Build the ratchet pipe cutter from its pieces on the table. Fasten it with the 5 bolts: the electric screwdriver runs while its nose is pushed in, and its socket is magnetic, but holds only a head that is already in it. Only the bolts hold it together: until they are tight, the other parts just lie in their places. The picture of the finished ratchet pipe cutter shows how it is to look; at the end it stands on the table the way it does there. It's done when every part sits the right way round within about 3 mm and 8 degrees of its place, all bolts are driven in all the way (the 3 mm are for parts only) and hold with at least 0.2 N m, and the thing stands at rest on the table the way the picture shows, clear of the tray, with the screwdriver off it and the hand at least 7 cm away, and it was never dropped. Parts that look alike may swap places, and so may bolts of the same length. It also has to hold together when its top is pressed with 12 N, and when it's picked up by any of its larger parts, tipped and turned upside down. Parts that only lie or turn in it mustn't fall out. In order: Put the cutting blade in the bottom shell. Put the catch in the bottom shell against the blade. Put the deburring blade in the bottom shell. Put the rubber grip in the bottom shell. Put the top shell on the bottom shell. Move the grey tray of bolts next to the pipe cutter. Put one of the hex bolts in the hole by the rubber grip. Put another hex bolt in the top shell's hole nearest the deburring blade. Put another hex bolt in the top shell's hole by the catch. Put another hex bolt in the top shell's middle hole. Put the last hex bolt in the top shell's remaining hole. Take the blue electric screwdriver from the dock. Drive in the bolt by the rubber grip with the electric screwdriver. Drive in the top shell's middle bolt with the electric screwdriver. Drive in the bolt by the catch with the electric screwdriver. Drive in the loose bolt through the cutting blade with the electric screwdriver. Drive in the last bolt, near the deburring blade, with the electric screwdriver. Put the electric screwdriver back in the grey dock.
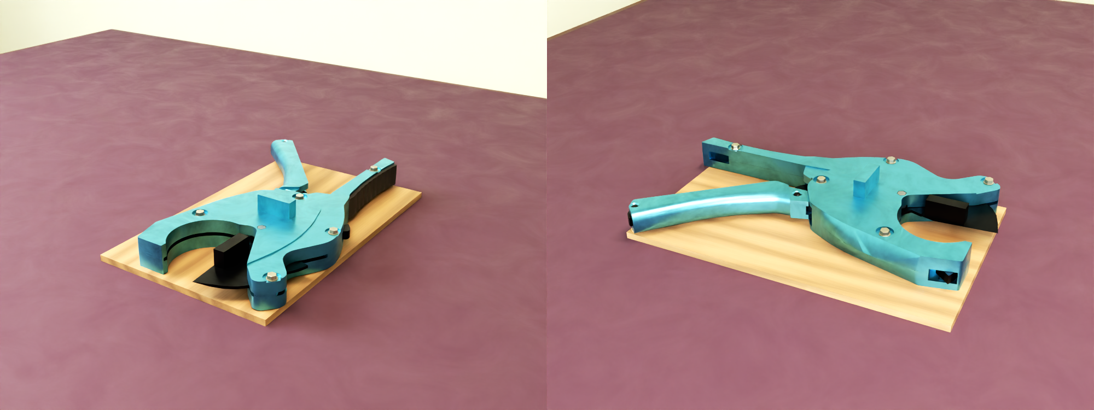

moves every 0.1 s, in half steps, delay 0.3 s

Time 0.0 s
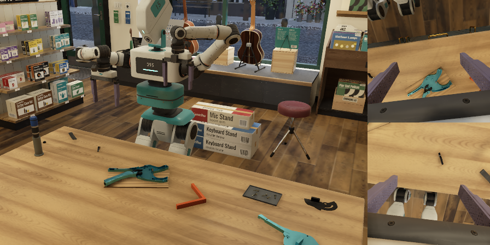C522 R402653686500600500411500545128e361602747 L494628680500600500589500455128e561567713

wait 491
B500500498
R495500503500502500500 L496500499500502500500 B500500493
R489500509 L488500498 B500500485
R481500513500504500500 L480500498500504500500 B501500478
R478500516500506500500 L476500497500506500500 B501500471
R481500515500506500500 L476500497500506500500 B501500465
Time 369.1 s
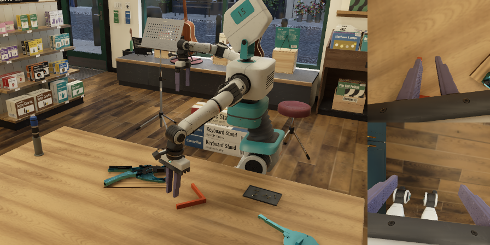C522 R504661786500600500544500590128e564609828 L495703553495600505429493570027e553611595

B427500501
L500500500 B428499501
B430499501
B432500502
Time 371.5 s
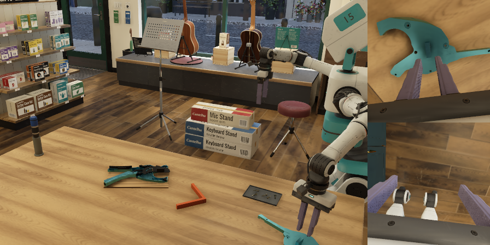C522 R613661732500600500543500590128e673609775 L607703499495600505428493569027e665611541

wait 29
L500500500500500500503
L495504496
L490510493500502500497
L487518489500504500500
L485524489500504500500
L488528490
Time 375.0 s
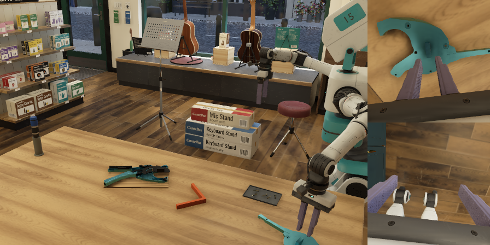C522 R613661732500600500543500590128e673609775 L607704499495600505428493569027e664611541

L492528493498502499500
L495522494
L499516497
L501508498
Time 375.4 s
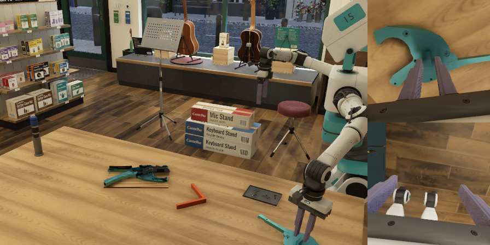C522 R613661732500600500543500590128e673609775 L604708497495600505429493571024e658616542

L501504498
hold
L498502499
L500500500500500500476
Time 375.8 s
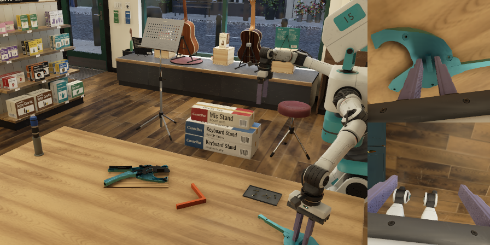C522 R613661732500600500543500590128e673609775 L603712496496600505430494571024e656618542

L500500500
L500500500
hold
hold
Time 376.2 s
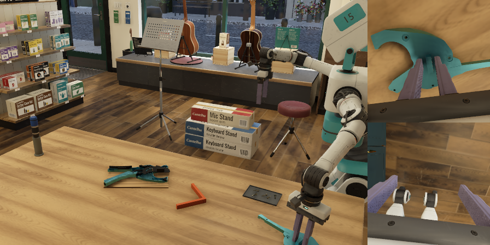C522 R613661732500600500543500590128e673609775 L603712496496600504430494571024e656619542

hold
hold
hold
hold
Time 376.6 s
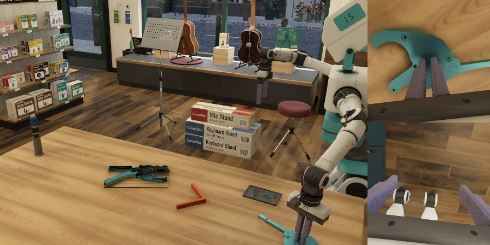C522 R613661732500600500543500590128e673609775 L603712496495600505430493571010e656619542

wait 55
L500496500
L500492500
L499486502
L499478504
L493476515500496500500
L485478529500492500500
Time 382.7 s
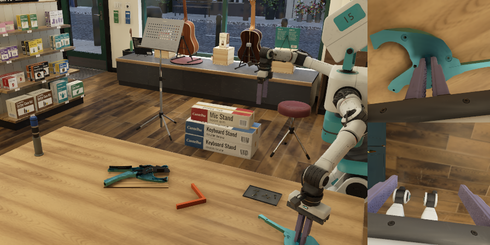C522 R613661731500600500543500590128e673609775 L603712496496600504430494571010e656618542

L470484554500486500500
L462488572500480500500
L456492587500476500500
L452490592500474500500
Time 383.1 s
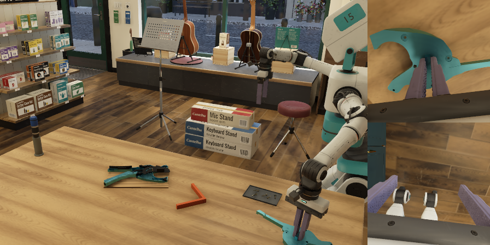C522 R613661731500600500543500590128e673609775 L601708499496600504428494569010e659615542

L453490594501474498500e493498502
L458490594501474498500
L456490593500474500500
L454490590500472500500
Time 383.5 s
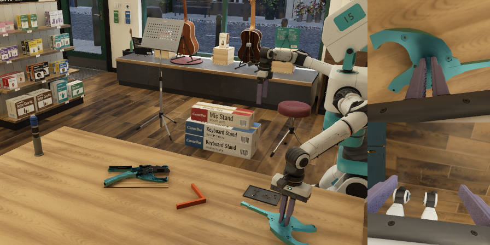C522 R613661731500600500543500590128e673609775 L592706517496600502417495556010e659610543

L453494594501472498500
L453498596501474498500
L453496596501474498500
L451492594500474500500
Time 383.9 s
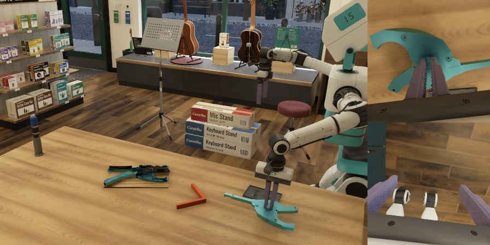C522 R613661732500600500543500590128e673609775 L582704537497600501408497538010e656612543

L451492596500474500500
L453492594501474498500
L456494587501476498500
L461494576500480500500
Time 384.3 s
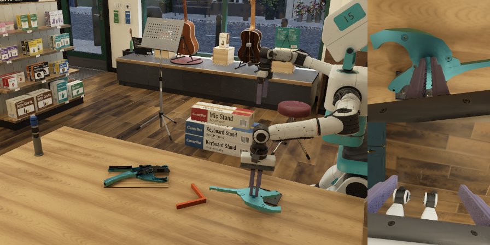C522 R613661731500600500543500590128e673609775 L572703557498600500402498519010e646621546

L472494554500484500500
L483496532500490500500
L491498516
hold
